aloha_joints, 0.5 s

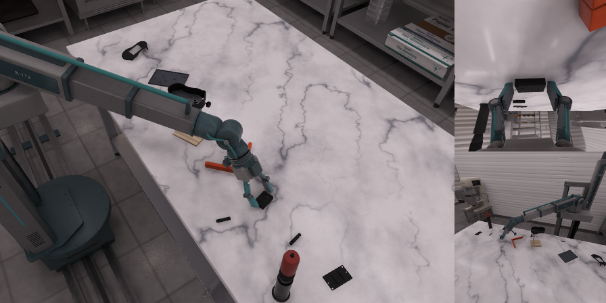R joints 50 79 163 163 -19 -48 34, 580 -716 19, 15 -55 -82, 97 26 0, 61. Torso joints 631. Base. Camera 142 -1183 972, 36 54 -76, 83 -56 0
[0.872, 1.372, 0.163, 0.163, -0.335, -0.836, 0.591, 0.64, 0.631, 0.000, 0.000, 0.000]

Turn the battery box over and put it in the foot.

[0.873, 1.372, 0.163, 0.163, -0.329, -0.832, 0.581, 0.48, 0.631, 0.000, 0.000, 0.000]
